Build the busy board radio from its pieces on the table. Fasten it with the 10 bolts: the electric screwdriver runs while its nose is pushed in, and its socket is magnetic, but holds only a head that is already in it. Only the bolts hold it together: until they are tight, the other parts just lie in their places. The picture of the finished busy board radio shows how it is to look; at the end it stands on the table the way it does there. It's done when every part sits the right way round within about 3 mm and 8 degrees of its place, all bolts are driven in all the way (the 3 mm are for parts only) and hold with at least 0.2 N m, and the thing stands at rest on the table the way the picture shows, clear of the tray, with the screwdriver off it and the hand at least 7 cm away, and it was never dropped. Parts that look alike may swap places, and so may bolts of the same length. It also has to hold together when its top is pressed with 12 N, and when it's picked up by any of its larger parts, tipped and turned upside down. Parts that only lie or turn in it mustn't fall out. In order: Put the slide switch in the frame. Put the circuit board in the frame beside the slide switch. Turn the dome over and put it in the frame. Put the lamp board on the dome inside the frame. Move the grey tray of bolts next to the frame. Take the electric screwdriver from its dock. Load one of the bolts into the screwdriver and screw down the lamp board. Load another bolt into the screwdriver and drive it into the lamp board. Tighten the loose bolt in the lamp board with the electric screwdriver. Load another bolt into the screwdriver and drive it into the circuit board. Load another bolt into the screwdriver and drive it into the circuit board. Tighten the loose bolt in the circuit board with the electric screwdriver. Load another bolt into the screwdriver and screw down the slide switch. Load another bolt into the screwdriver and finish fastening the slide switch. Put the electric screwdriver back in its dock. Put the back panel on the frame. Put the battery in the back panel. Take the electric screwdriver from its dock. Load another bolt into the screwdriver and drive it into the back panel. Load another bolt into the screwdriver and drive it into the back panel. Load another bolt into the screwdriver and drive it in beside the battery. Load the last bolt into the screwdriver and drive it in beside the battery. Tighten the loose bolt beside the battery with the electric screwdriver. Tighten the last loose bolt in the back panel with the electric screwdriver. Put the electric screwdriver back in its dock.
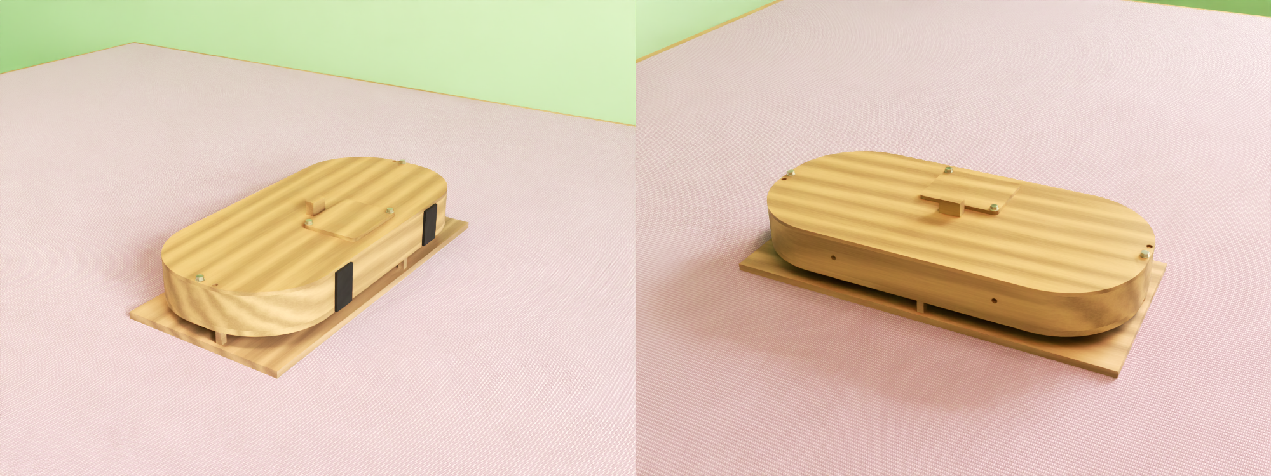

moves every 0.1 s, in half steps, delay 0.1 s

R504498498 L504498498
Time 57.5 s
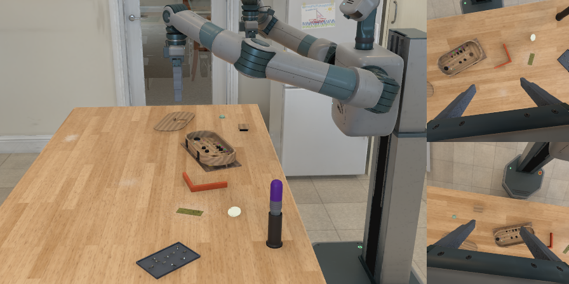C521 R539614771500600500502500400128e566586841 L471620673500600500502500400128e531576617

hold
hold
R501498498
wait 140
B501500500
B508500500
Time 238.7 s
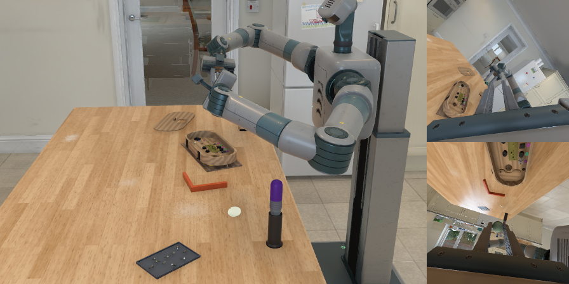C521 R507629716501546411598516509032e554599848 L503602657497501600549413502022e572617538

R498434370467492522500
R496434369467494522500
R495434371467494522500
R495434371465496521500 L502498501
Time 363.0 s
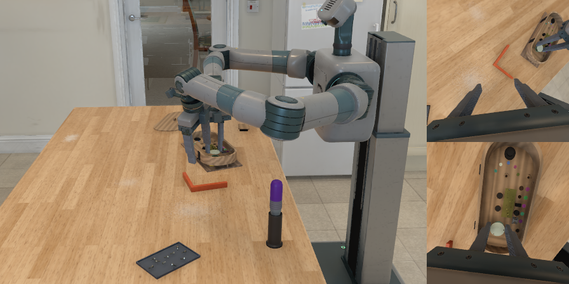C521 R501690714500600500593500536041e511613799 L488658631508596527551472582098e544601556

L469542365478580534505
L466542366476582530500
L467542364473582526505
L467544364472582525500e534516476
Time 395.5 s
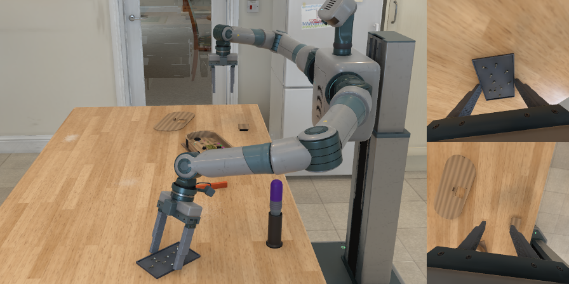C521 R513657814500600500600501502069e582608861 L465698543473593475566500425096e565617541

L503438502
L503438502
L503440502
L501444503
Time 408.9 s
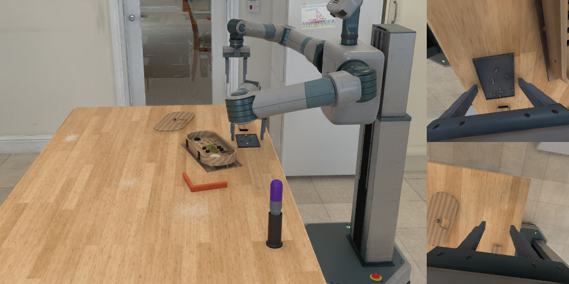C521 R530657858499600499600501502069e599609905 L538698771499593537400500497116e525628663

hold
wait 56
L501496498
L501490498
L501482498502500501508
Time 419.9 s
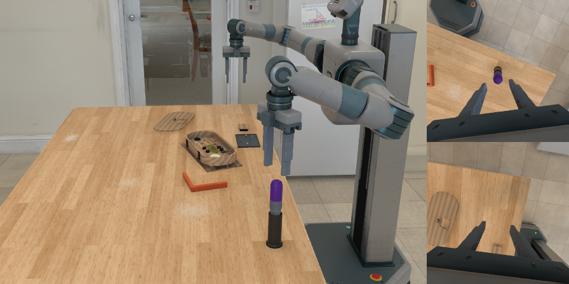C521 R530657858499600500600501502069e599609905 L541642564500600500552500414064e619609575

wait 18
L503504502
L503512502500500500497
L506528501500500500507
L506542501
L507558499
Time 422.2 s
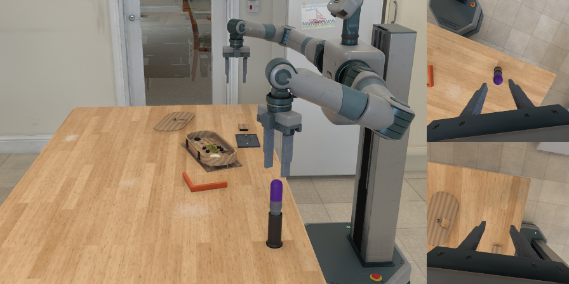C521 R530657858499600500600501502069e599609905 L541644564500600500552500414061e619609575

L506572501500500500497
L505580503500500500507
L502584504500500500508
L501580503
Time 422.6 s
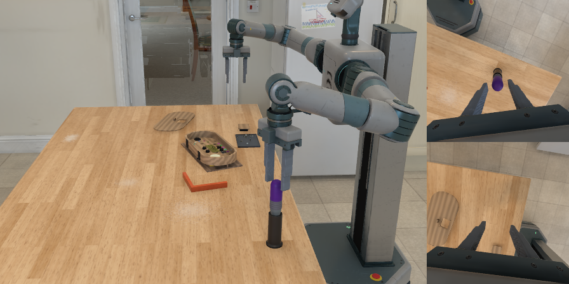C521 R530657858499600500600501502069e599609905 L542655564500600500552500414058e623611574

L502574501
L502562501
L503546502
L503530502
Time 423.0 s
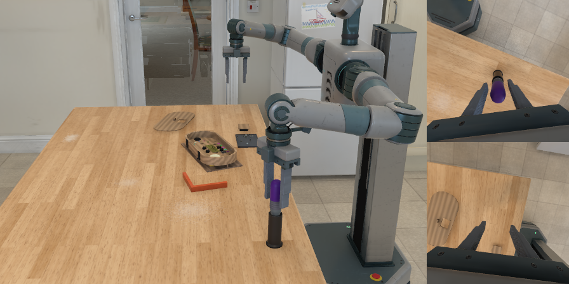C521 R530657858499600500600501502069e599609905 L542668564500600500552500414056e626613574

hold
hold
hold
L502498501500500500460
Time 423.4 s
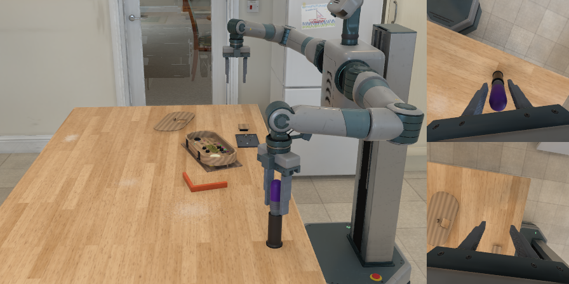C521 R530657858499600500600501502069e599609905 L542672564500600500552500414056e627613574

L502498501500500500460
L502498501500500500460
L502498501500500500466
hold
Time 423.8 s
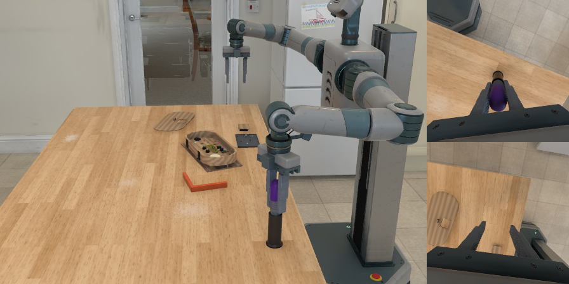C521 R530657858499600500600501502069e599609905 L542672564500600500552500414034e627613574

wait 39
R504500493498500499500
R505504480497498498507
R510510455492494498500
R513518429487490495512
R518524404481488494500
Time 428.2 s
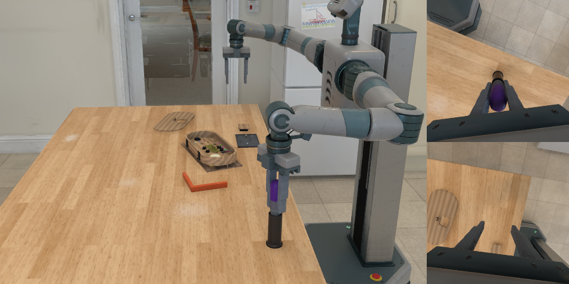C521 R530658855500600498600500503076e598609904 L542672564500600500552500414034e627613574

R522528384477486492506
R526530370474484490500
R526532361474484490507
R525532360471484490500e439508477
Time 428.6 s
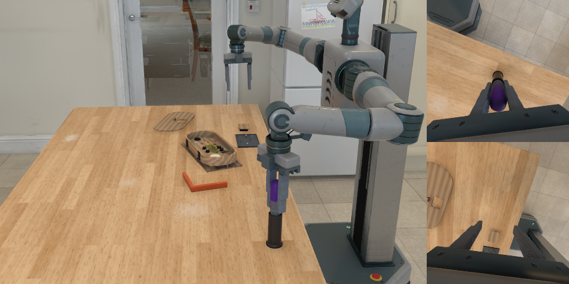C521 R533662837505599487599496511089e592610903 L542672564500600500552500414034e627613574

R525532360471484490506 Le500500500
R525532360470484492500e436514471
R525534360470484492507 Le497510501
R525530360472484493500e433520464
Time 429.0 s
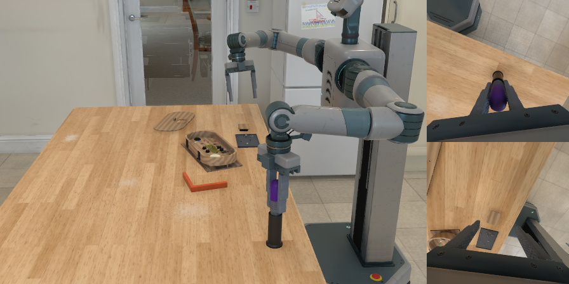C521 R537668814512596473598493521102e581613898 L542672564500600500552500414034e627612574

R526532361471484495506 Le497506501
R526530361469484494500e432532457
R527534359468484496507 Le497510501
R525532360468486496500e430540449
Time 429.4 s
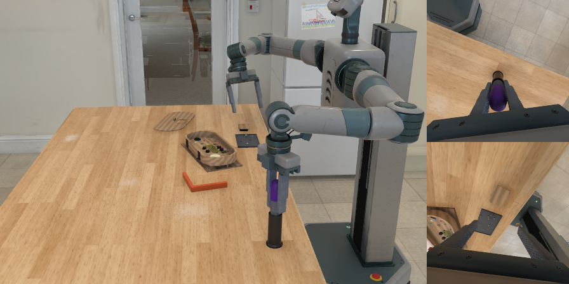C521 R541673791519590460595494531115e570618892 L542672564500600500552500414034e627612574

R525534363470486497506 Le497512501
R521534374471488498500
R519538386474488497500
R517546410479492497500
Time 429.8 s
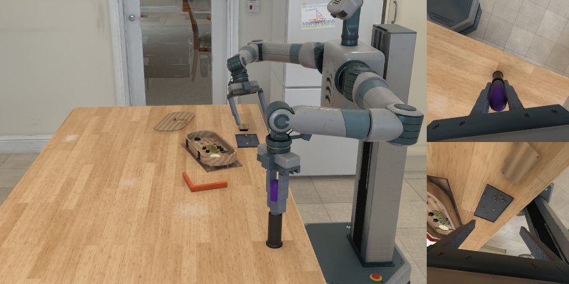C521 R545679769525582448592497540128e558624883 L542672564500600500552500414034e627613574

R512550435485494498500
R509546464
R505538482495500501500
R503526495497500501500
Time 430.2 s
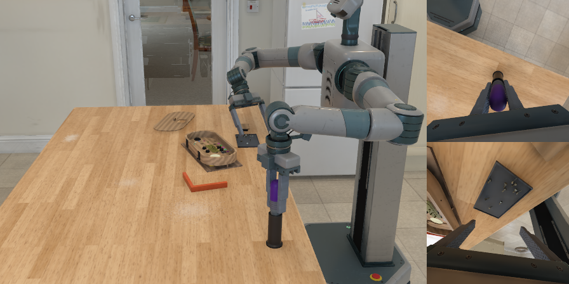C521 R547686756529576442590500544128e553632876 L542672564500600500552500414034e627613574

hold
R502506501
hold
hold
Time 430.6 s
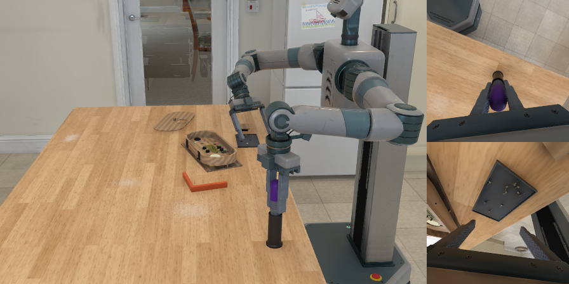C521 R547690755529575441590500544128e553635876 L542672564500600500552500414034e627613574

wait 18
R502498504500496500500
R505496507500490500500
R509494512502476501500
R515492518501460503500
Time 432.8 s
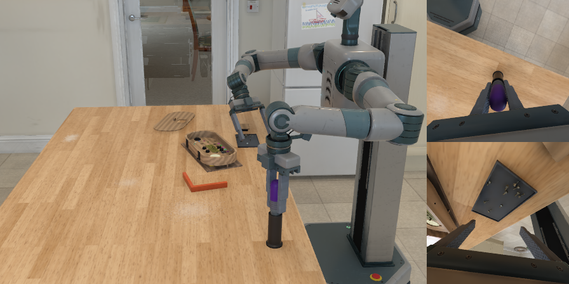C521 R547690756530575442589500546128e553635876 L542672564500600500552500414034e627613574

R518492524502444501500
R522492531500432500500
R521492535500422500500
R521494540500418500500
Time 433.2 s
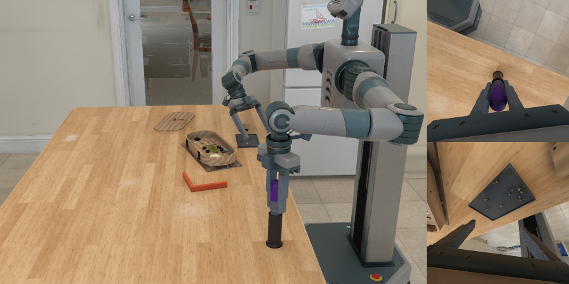C521 R549689759544576452573500568128e548634871 L542672564500600500552500414034e627613574

R516496541500416500500
R512500544500416500500
R507504543500420500500
R504506541501426498500
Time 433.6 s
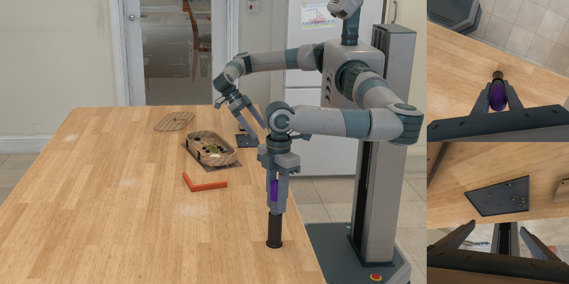C521 R552689765561576477535501594128e540634861 L542672564500600500552500414034e627613574

R501506535501436498500
R500504528501452498500
R501502519500468500500
hold
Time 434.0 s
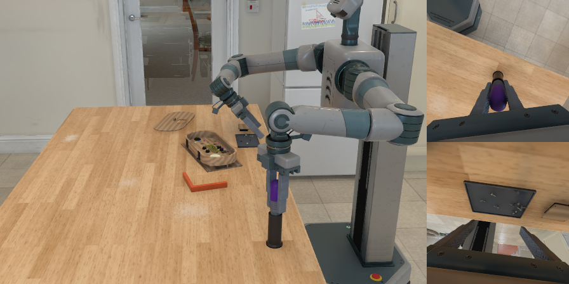C521 R552690771566575501497501600128e534635851 L542672564500600500552500414034e627613574

hold
hold
hold
hold
hold
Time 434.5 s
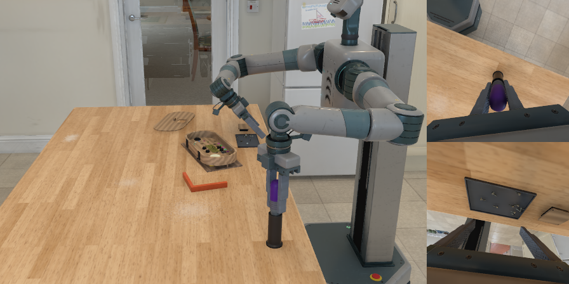C521 R552690772565576506490501600128e533635849 L542672564500600500552500414034e627613574

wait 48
R501498503
R501488503500498500500
R499476502
R496460500498494503500
R490452497492488509470
R480458495483474522500
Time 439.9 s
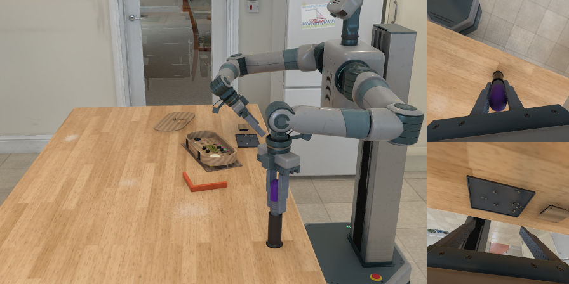C521 R552687772565576506489501599128e533633849 L542672564500600500552500414034e627613574

R467472493474460534460
R451492488465440549461
R438508483462426559460e496476495
R435520481463418564461 Le497500501
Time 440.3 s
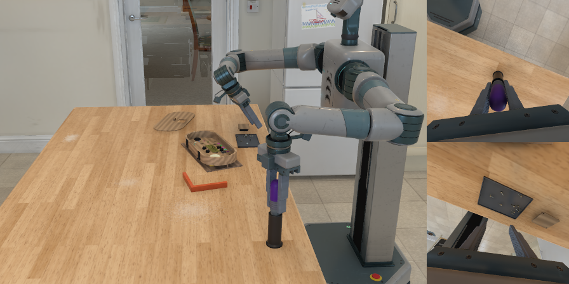C521 R547682771550586508469510594059e532628849 L542672564500600500552500414034e627613574

R435528481469418563470
R444536484476430553500
R456542489483446541500
R473546494490466526500
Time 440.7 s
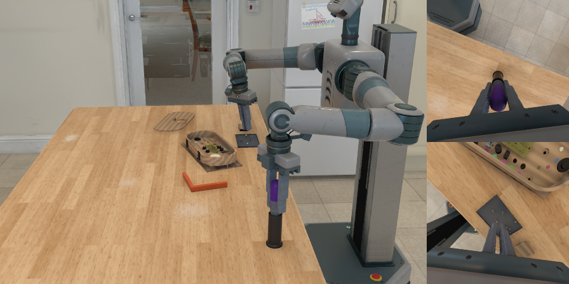C521 R537686768514599505427507568009e532627849 L542672564500600500552500414034e627613574

R488548498494482515500
R497540498
R503532499498498503500
R503518499
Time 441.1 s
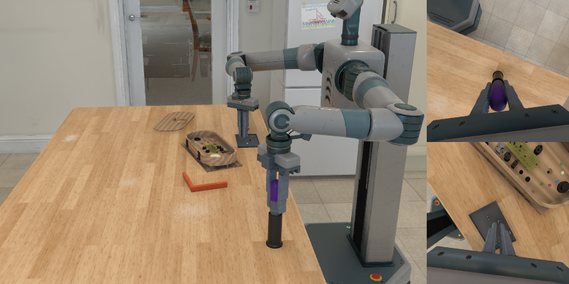C521 R533694767502600502417500556009e533632850 L542672564500600500552500414034e627613574

R502508501
hold
hold
hold
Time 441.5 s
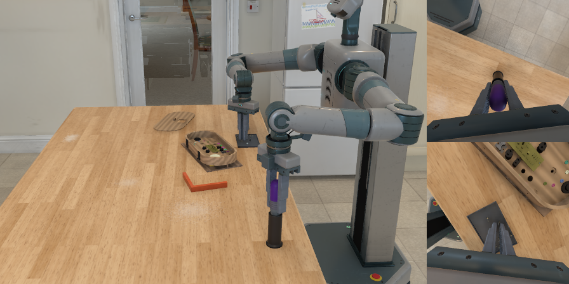C521 R533696766501600501417500556009e533633850 L542672564500600500552500414034e627613574

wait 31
R502500504
hold
R502502504
R501502503
R501502503500502500500
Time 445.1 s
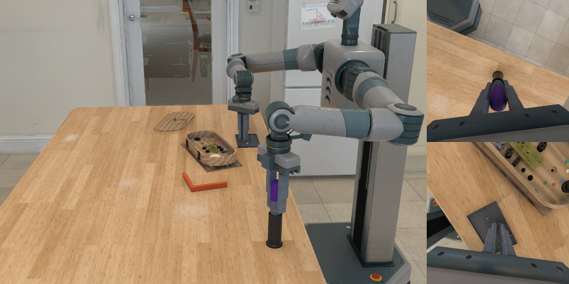C521 R533697767501600501417500556009e534633851 L542672564500600500552500414034e627613574

R501504503
R501506503
R501506503
R501506503
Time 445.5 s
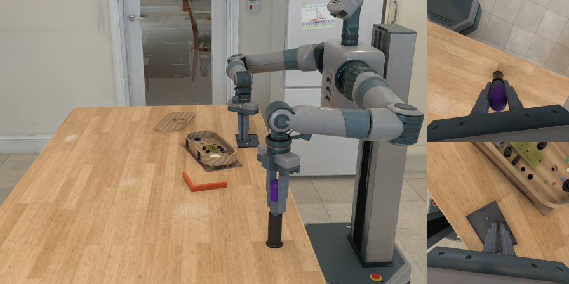C521 R533698767501600501418500557009e534634851 L542672564500600500552500414034e627613574

hold
R502504501
R502504501
R502504501
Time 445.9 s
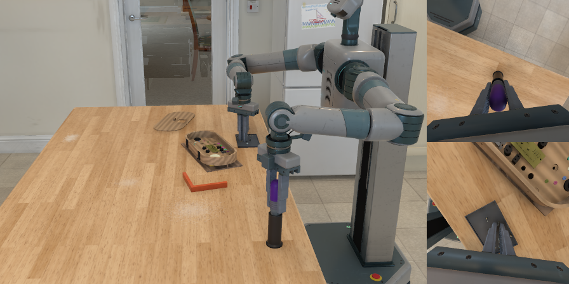C521 R533699767501600501418500557009e534634851 L542672564500600500552500414034e627613574

R502498501
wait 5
R502498501500500500497
hold
R502500501500500500497
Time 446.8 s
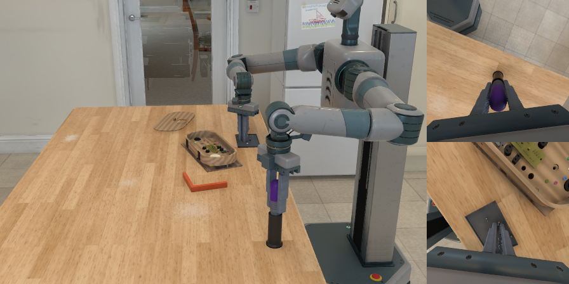C521 R533699767501600501418500557002e534635851 L542672564500600500552500414034e627613574

hold
hold
R502500501500500500507
hold
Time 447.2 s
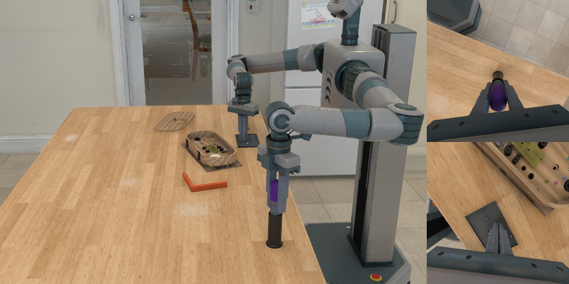C521 R533699767501600501418500557002e534635851 L542672564500600500552500414034e627613574

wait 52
R501496503500500500504 L502494501500500500504
R502490501 L502484501
R502478501497498501500 L502468501
R501464503493494501500 L500446500
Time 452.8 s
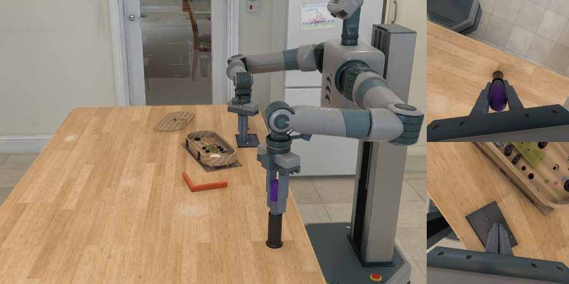C521 R533698767501600502418500557002e534634851 L542671564500600500552500414034e627613574

R501454505485486498500 L502424501
R503452506471474498500 L502408501
R506454506456460496500 L502400501
R507458508439446498500 L501400503
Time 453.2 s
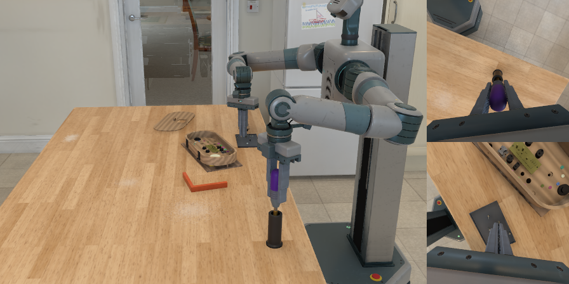C521 R533692767502600495414504551002e536632856 L542662564500600500552500415034e625612574

R506462510434442499500 L502410504
R503470511443452502500 L503432506
R502478508458466506500 L502454508
R501486505469476505500 L501468507
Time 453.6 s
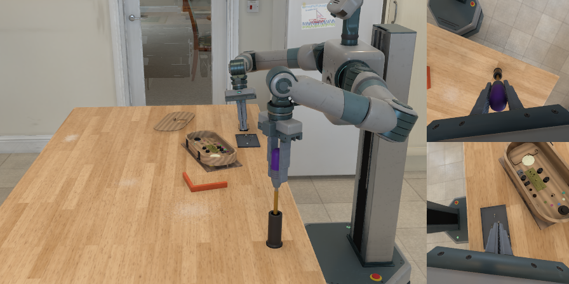C521 R534686769509593464403517520002e551634874 L542647564500600500552500414034e621610575

R501490505472478505500 L501474507
R501488505475480504500 L502472508
R503488506475480504500 L501472510e493488501
R503488506472480505500 L502472513
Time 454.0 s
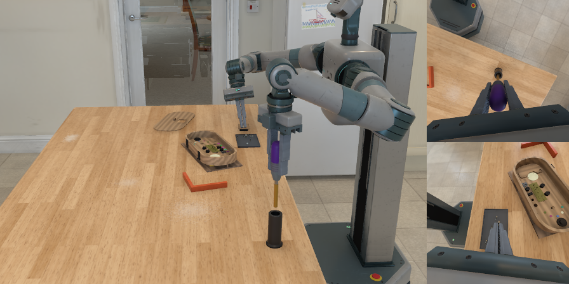C521 R534684769513586450401516503002e558637881 L542643565500600500552500414034e619610575

R504484509465476510500 L501472526502500501500e497480501
R504480509454470513500e555524536 L502472545503498502500
R503476511450468515500 L501472567506498501500e499482502
R505480512454472513500e545532526 L500476597508498502500
